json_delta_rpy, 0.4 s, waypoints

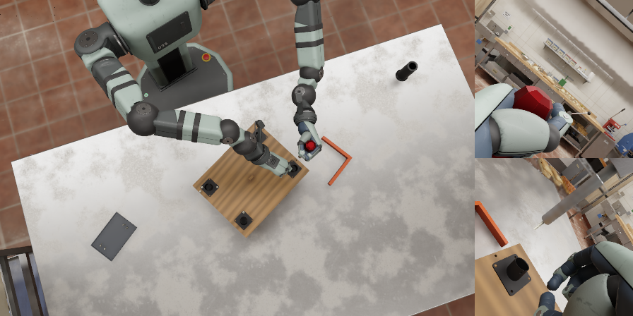R 653 65 188, 14 8 -99, 87 47 16, 0, tips 15 31 91, 16 48 92, 6 37 62, -8 33 55. L 677 85 385, 34 -94 10, -94 -34 -8, 0, tips 30 -55 85, 16 -29 60, 5 -28 60, -7 -25 56. Base. Camera 714 -134 1418, -13 8 -99, 55 83 0

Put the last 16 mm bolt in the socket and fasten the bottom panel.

{"right": {"position": {"x": 0.2, "y": -0.3, "z": 0.8}, "thumb": {"thumb_x": 0.1, "thumb_y": -0.2, "thumb_z": 0.0}, "middle": {"middle_x": 0.0, "middle_y": 0.0, "middle_z": 0.1}, "ring": {"ring_x": 0.0, "ring_y": 0.0, "ring_z": 0.1}}, "left": {"position": {"x": 0.0, "y": 0.0, "z": -20.0}, "rotation": {"roll": 0.3, "pitch": 0.1, "yaw": 0.0}, "thumb": {"thumb_x": -2.1, "thumb_y": -4.3, "thumb_z": -2.5}, "index": {"index_x": 2.0, "index_y": -8.0, "index_z": -15.9}, "middle": {"middle_x": 0.2, "middle_y": -10.1, "middle_z": -10.9}, "ring": {"ring_x": -0.5, "ring_y": -9.9, "ring_z": -13.1}}, "base": {"forward": -0.1, "left": -0.4, "turn_left": 0.0}}
